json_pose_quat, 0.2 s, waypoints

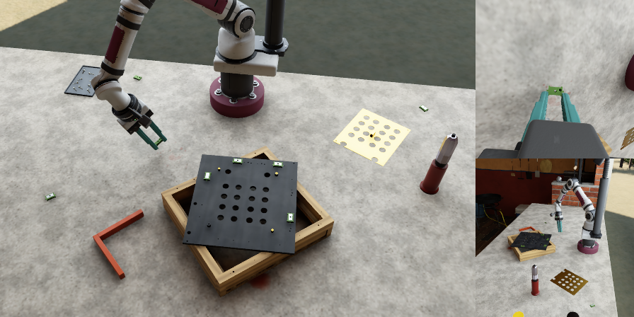R 261 -181 47, -20 35 -92, -69 62 39, 22. Camera 1135 169 966, -67 -10 -73, -15 99 0
{"arm": {"position": [0.261, -0.181, 0.047], "rotation": [0.026, 0.387, -0.899, -0.204], "gripper": 0.022}}

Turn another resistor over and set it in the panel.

{"arm": {"position": [0.259, -0.181, 0.048], "rotation": [-0.063, 0.419, -0.865, -0.270], "gripper": 0.000}}
